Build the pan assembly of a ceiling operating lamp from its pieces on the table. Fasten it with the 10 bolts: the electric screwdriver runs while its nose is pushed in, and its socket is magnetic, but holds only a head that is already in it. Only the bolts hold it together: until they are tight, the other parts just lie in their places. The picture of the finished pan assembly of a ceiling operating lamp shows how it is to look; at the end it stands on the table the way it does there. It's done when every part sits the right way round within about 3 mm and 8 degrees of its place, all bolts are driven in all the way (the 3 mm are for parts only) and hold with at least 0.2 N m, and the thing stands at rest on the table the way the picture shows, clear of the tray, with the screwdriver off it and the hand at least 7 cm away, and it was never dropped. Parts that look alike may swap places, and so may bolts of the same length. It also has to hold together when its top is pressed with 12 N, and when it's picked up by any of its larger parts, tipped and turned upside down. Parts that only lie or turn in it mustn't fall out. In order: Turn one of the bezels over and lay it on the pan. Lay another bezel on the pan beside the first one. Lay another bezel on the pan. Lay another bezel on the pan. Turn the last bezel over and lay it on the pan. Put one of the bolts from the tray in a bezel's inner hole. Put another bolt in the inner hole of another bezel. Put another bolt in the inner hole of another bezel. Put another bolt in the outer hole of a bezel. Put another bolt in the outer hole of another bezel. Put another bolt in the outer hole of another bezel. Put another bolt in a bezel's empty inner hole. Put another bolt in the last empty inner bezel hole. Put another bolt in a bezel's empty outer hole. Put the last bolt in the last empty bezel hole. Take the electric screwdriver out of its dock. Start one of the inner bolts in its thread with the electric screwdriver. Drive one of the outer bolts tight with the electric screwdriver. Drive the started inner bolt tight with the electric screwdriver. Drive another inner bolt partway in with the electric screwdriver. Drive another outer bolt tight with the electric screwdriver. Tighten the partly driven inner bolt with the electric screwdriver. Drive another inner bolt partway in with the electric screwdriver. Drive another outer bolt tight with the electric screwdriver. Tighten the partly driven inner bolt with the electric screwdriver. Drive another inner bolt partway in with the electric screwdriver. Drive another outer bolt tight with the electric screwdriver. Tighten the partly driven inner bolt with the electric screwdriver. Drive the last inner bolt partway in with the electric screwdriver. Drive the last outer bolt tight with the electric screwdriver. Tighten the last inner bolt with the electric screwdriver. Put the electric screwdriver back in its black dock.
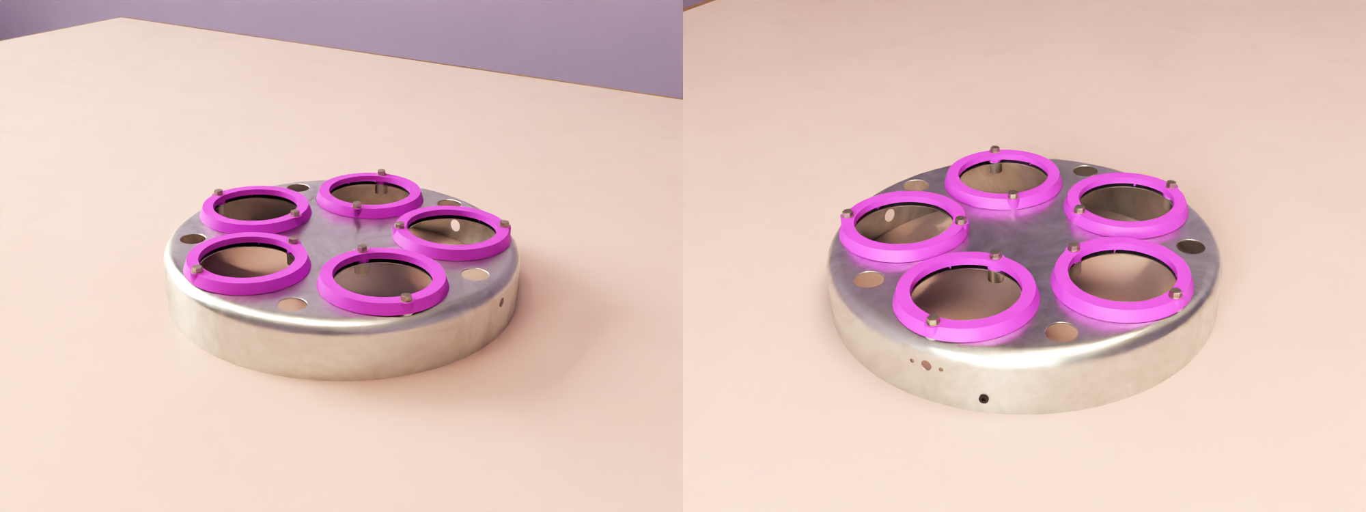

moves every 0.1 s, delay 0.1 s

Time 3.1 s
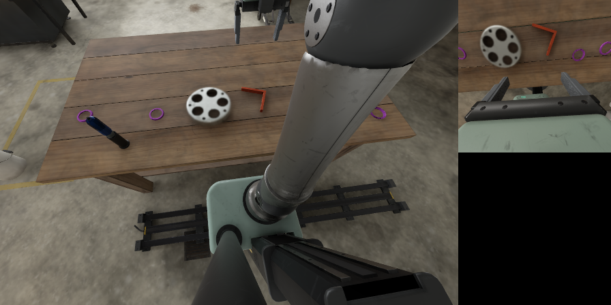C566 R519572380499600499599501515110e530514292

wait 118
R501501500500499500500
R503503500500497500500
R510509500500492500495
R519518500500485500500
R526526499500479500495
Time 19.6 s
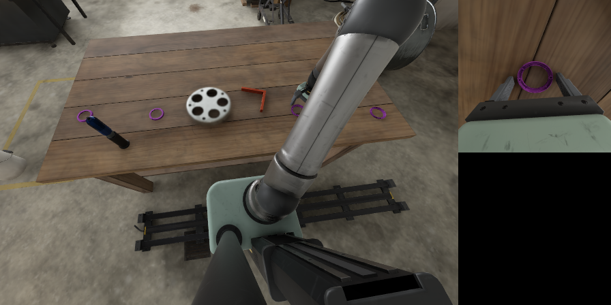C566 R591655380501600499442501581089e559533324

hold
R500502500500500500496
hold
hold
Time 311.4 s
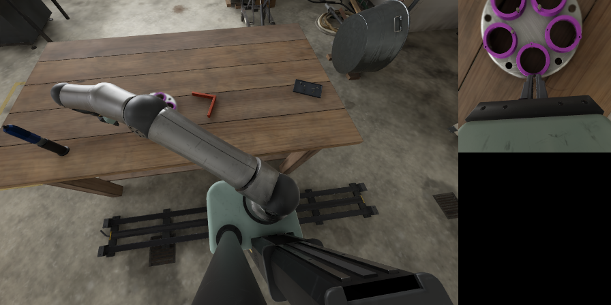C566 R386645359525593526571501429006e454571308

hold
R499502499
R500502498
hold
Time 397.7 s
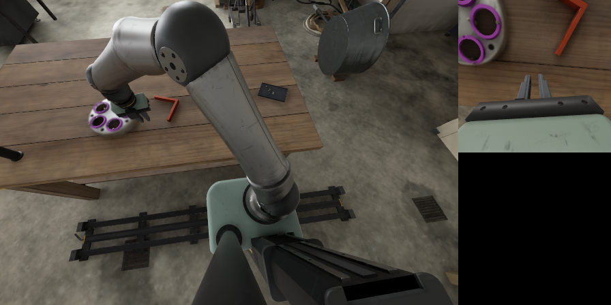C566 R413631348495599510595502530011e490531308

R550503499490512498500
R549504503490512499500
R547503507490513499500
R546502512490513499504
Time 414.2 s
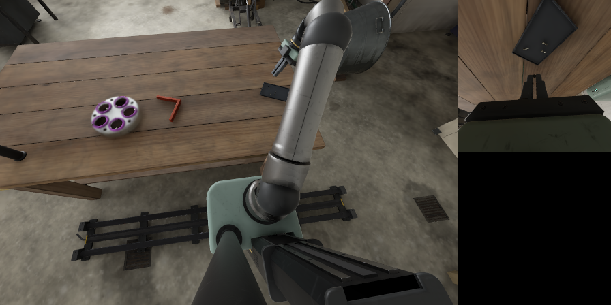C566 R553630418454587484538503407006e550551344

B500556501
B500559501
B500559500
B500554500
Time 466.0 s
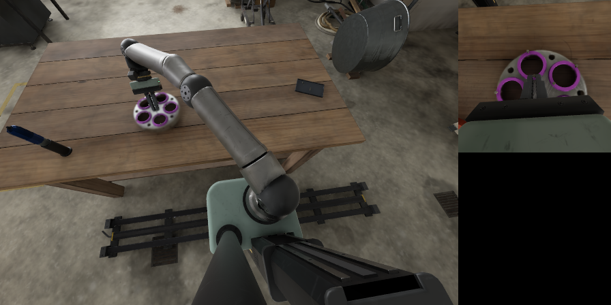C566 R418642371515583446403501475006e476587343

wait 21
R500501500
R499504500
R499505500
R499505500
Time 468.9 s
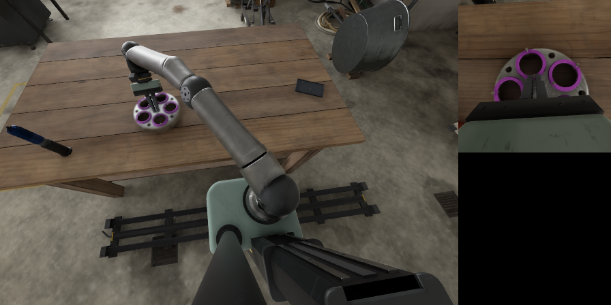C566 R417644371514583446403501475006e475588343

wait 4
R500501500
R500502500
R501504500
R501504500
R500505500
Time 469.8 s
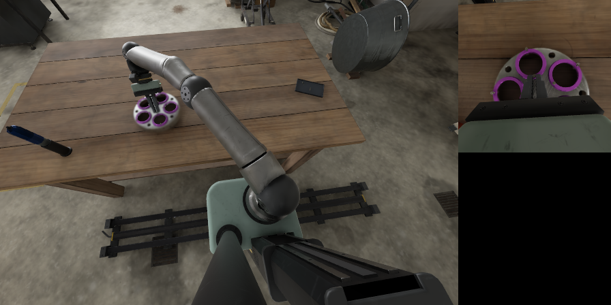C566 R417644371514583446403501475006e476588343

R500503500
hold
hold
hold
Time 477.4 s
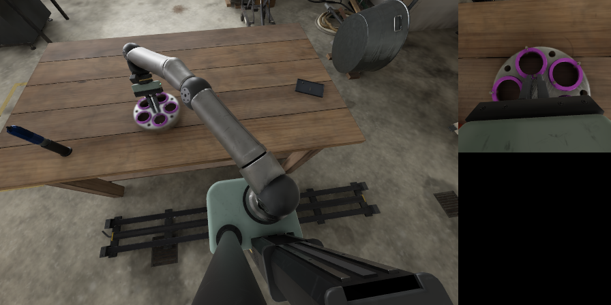C566 R417644371514583446403501475010e475588343

R499479500506499502500
R500475499512499502500
R500477499516500503500
R500483501517500504500
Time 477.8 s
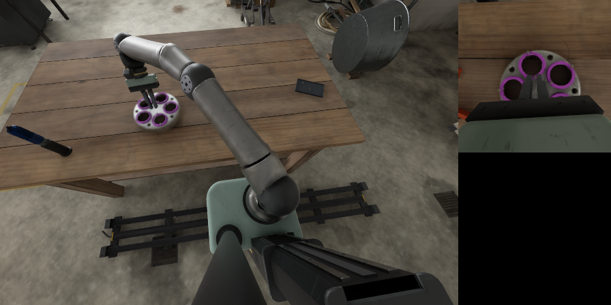C566 R417634371512591460403501475010e481571340

R501489501513500503500
R500493500508500502500
hold
hold
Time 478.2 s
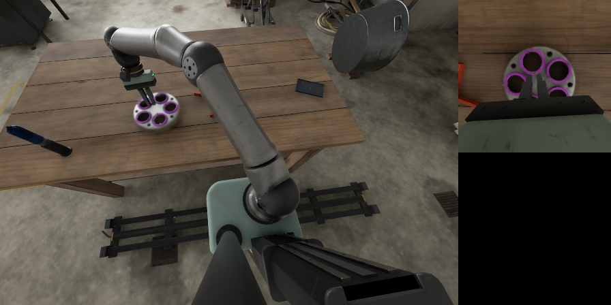C566 R417631371509596473403502475010e485561337

R500500500
hold
hold
B501499500
B501493500
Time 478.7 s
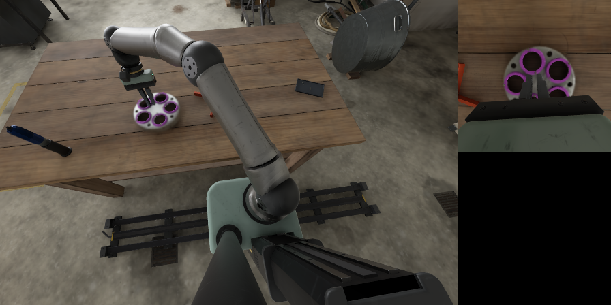C566 R417631371509596472403502475010e485561337

B500482500
B500470500
B500459500
B500451500
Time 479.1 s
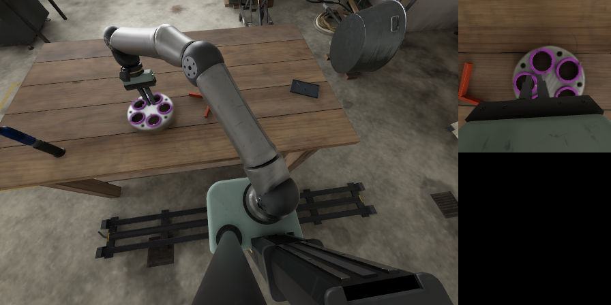C566 R417631371509596472403502475010e483561337

B500444501
B501439501
B501436500
B500436500
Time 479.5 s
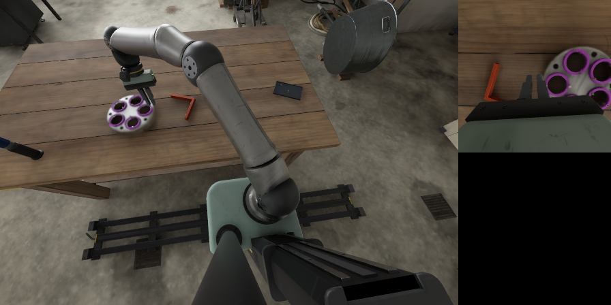C566 R417631371509596472403502475010e485561337

B500438500
B500442500
B500448500
B501457501
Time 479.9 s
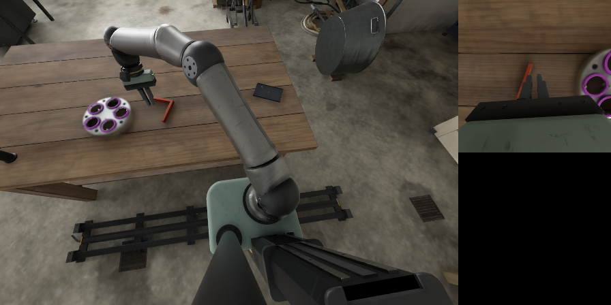C566 R417631371509596472403502475010e485561337

B501467501
B500478500
B500490500
hold
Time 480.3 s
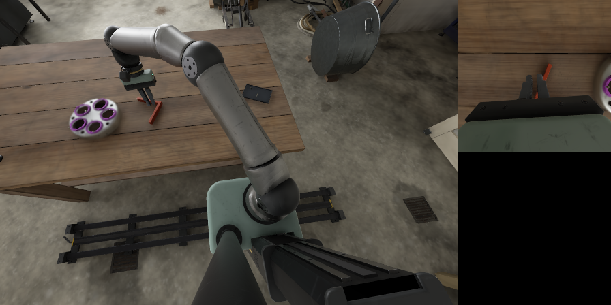C566 R417631371509596472403501475010e485561337

hold
hold
hold
hold
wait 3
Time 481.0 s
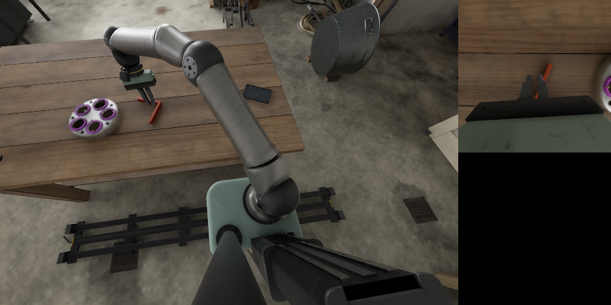C566 R417631371509596472403502475010e485561337

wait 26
R502501503501502500500
R506501507502506500504
R514501514504513501500
R522501521506521501500
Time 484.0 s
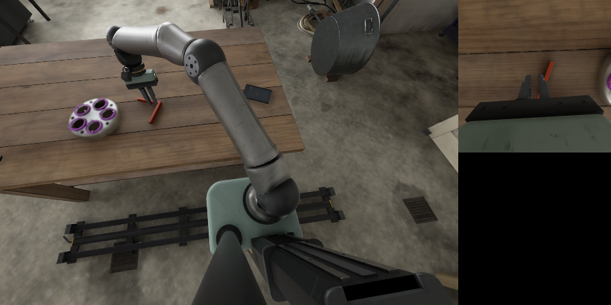C566 R419631373507596474402502481014e486560337

R528502526507527500497
R530503529509530499500
R532503532509531498500
R532503532509532497500
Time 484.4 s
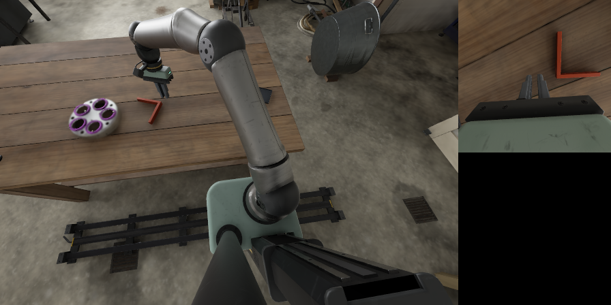C566 R434632386498599487404502529011e498549337

R532504530509532496500
R533502526508531495500
R536501520507531493504
R537501515507532492500
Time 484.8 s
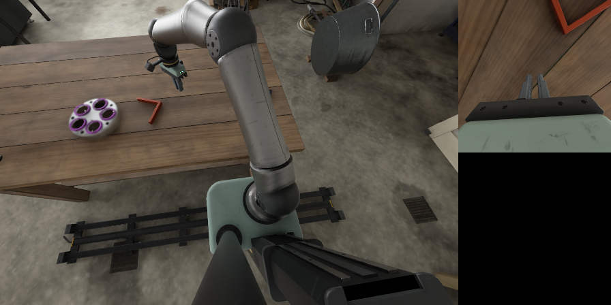C566 R446633395501600498425502566011e501545335

R537500513506532492500
R537499513505531492500
R537497512503531491500
R537497511502532490500
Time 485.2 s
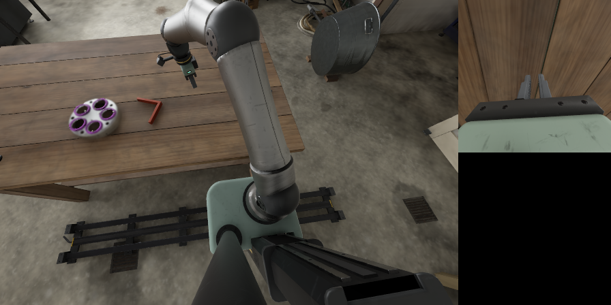C566 R462633400513599503465502594015e502541331

R537499511501532490500
R536499511500531490503
R535499512499531490500
R534499512498532490494
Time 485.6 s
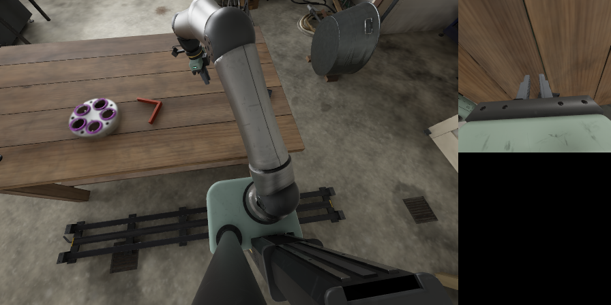C566 R479632405528596492520503598018e500546335

R535499511497532491500
R536499511496531492500
R536500511494531492500
R536501510493532493500
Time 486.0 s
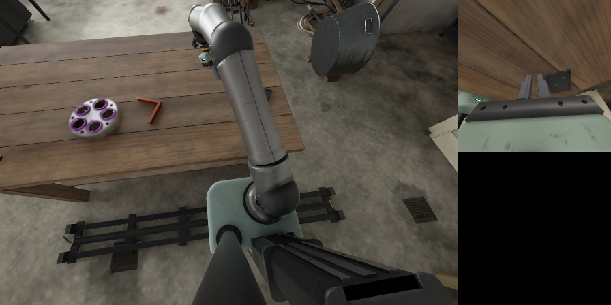C566 R493631410532590471564502577012e503558345

R538503506493532494500
R541505502492532495500
R541508498491531496500
R542510495491531496500
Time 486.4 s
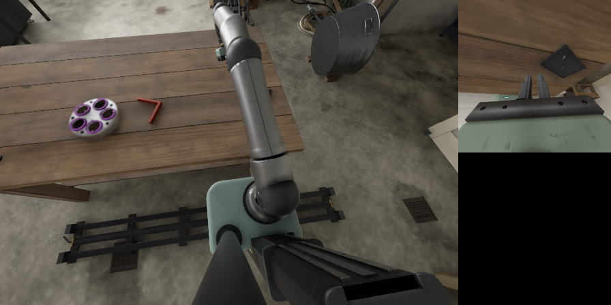C566 R509633412518583447593503537012e513571355

R543511492491532497500
R543513493490531499500
R540514494491529501500
R534514494492527501500e545513505
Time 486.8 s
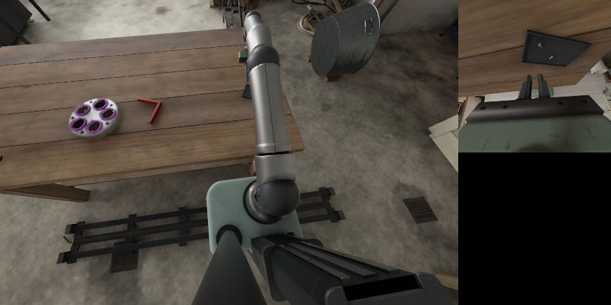C566 R525638410495575434600502495012e526576360

R526515493494522501500e543507502
R519518493495516501500
R508518493497509501500
R501517494
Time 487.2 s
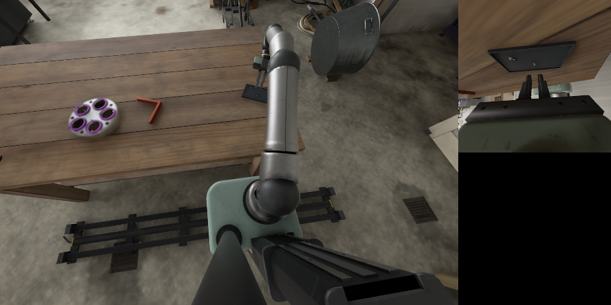C566 R536645408474569433594502466012e542580361

R498511496
R499506498
hold
hold
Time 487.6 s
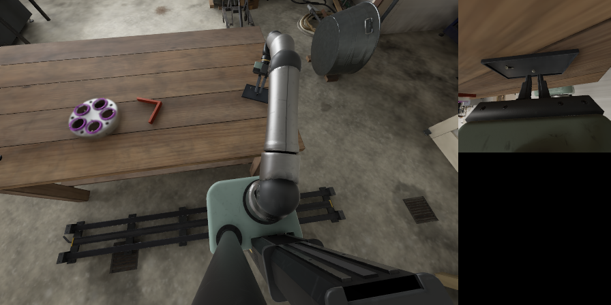C566 R535649407473569433594502465012e543580361

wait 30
R500501500
R499503499
R498505499
R498506499
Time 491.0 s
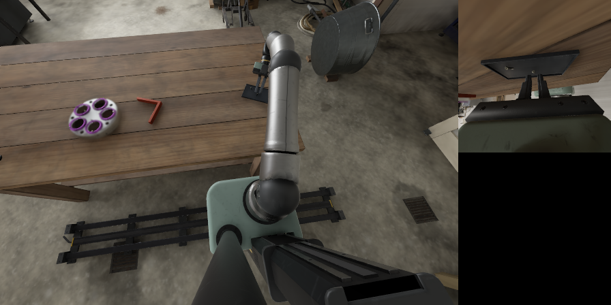C566 R535650407473569433594502465012e543580361

R499506499
R500505499
R500504500
hold
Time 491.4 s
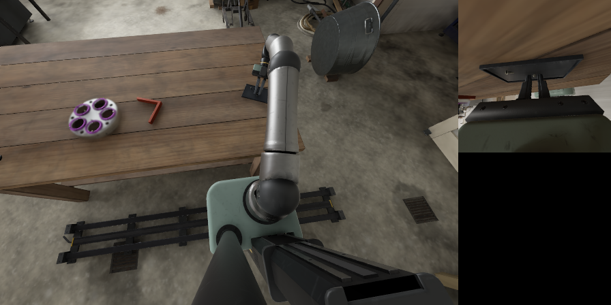C566 R535652406473569433594502465012e543581361

hold
hold
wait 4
R500503500500500500488
hold
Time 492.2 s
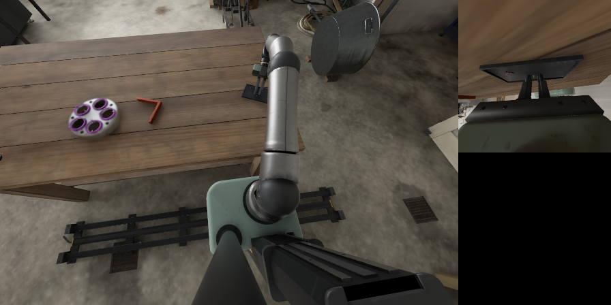C566 R535652406473569433594502465006e543581361

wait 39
R500502500
R500500500
R500493501502500499500
R501483501503500499500
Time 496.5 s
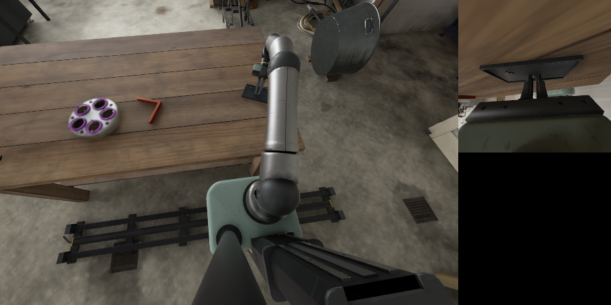C566 R535652406473569433594502465006e543581361

R500471501508500497500
R500464500515500495500
R500462499520500493500
R501467500521500492500
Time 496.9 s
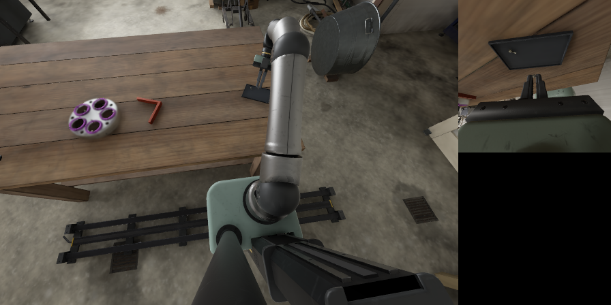C566 R535637406479583449594503465006e540558351

R500478500516500493500
R499487500509500496500
R500495501504500498500
hold
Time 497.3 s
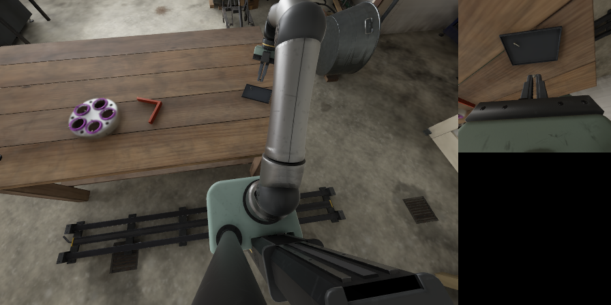C566 R534630406484592463594502466006e537547343

hold
hold
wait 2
B500504500
B500512500
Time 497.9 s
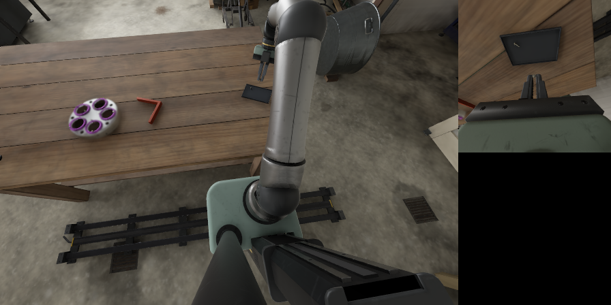C566 R534630406485592464594502466006e536546343

B499521500
B499529500
B500537500
B500544500
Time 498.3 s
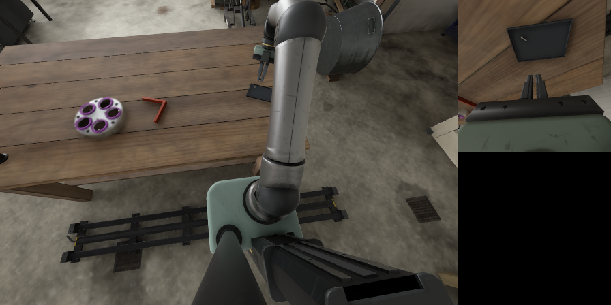C566 R534630406485592464594502466006e537546343

B500550501
B500555501
B500559500
B500563500
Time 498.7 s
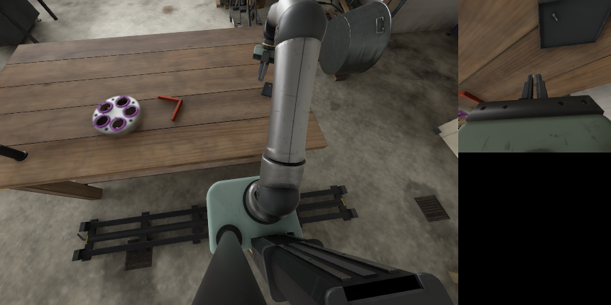C566 R534630406485592464594502466006e537546343

B500567500
B500569501
B499569501
B500568500
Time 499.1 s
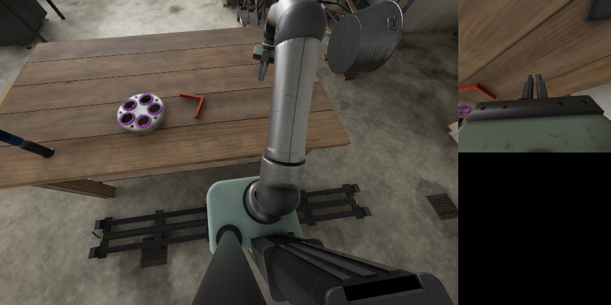C566 R534630406485592464594502466006e533546342

B501567500
B500565501
B499562501
B500558500
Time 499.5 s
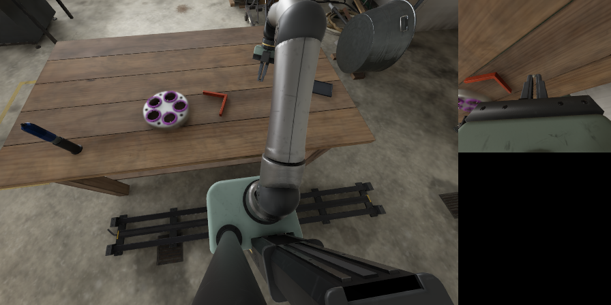C566 R534630406485592464594502466006e534546342

B501552500
B500546500
B499539500
B500532500
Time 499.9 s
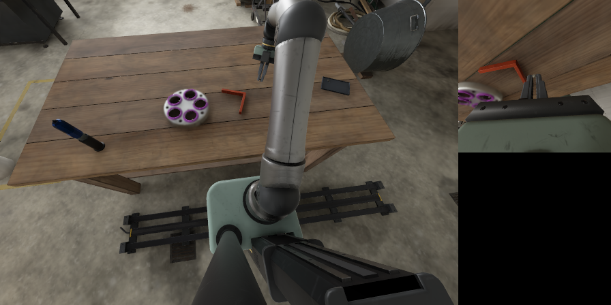C566 R534630406485592464594502466006e537546343

B501524500
B500516500
B499507500
hold
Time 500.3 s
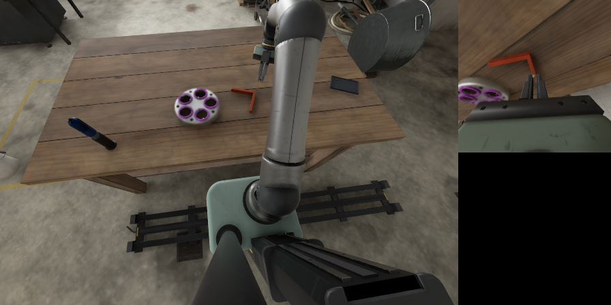C566 R535630406485592464594502466006e537546343

hold
hold
hold
hold
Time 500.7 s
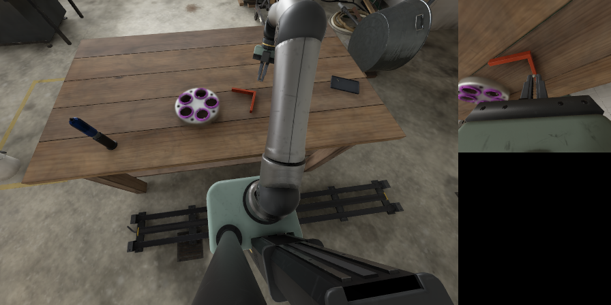C566 R534630406485592464594502466006e537546343

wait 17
R499500498500499500500
R497500495501497500500
R492500486503492499500
R487501475505485499500
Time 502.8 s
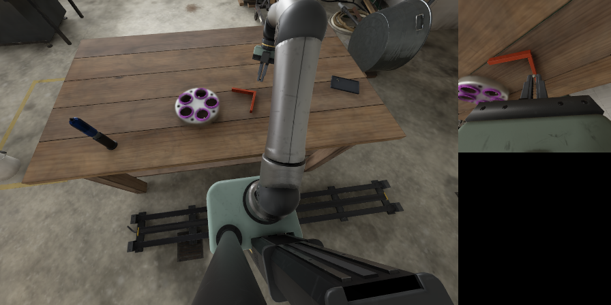C566 R533630404486592464595502469006e535543340

R481500464507479499500
R477500456508475499500
R474500454508473500500
R473502456508473501500
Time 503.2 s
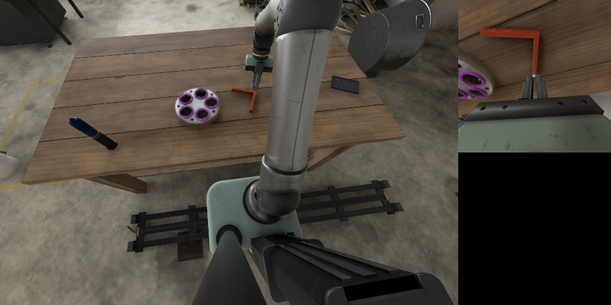C566 R525631387498596472600503503006e530528323

R474502460508473502500
R476501465509472503500
R477500476509471504500
R476500488508469505500
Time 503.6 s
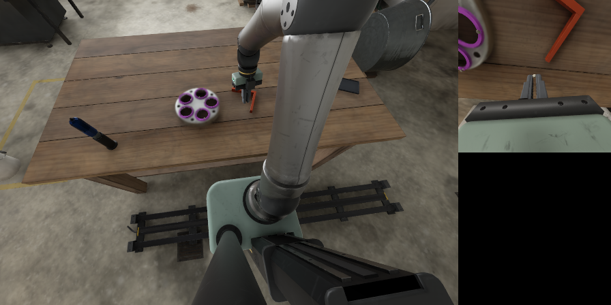C566 R514632369504599486589503545006e529519307

R475501497507468507500
R475501501507468508500
R475500502506468509500
R475500501505468509500
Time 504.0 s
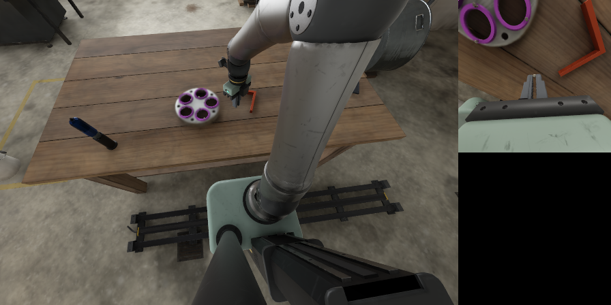C566 R506632367498600497562503578006e529518303

R475500501504468510500
R474500501503468511500
R474501502501468511500
R475500502500467511500
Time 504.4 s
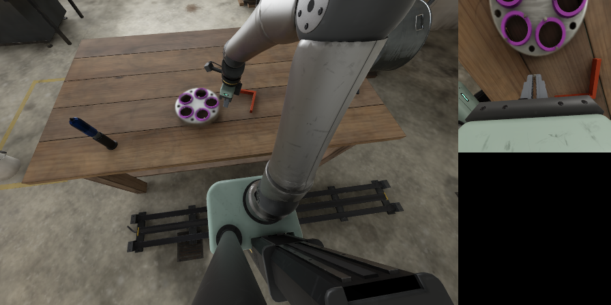C566 R496632367484599499517504598006e531518304

R475500505499467511500
R475501510498468510500
R477502520496470509500
R480502530495471509500
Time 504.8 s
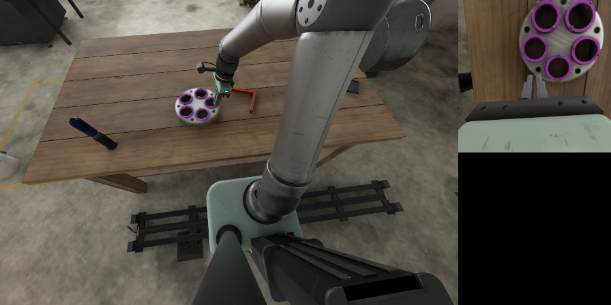C566 R486633371473595486467504594006e535523316

R481502539495472508500
R480502544495473507500
R481502544495475506500
R483503542495478505500
